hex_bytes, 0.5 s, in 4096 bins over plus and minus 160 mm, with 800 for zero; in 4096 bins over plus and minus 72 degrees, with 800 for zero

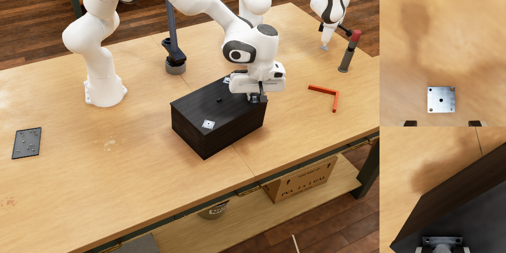R 247 845 995, -1 100 0, -100 -1 -7, 20. L 708 946 1566, 0 100 0, -47 0 -88, 50. Camera 998, 0 71 70, 100 0 0

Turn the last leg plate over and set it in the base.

80580F7AB8078027F990B8008008008008008005ED
